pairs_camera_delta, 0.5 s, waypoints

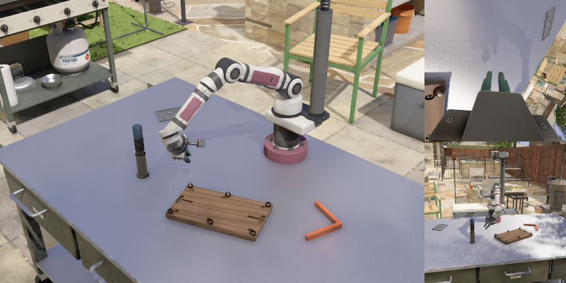R -87 57 1885, 19 31 93, 12 -95 30, 14. Camera 1114, -3 -85 -52

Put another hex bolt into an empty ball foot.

position x=-47 y=-52 z=+102 rotation rx=-15.7 ry=-11.3 rz=-29.4
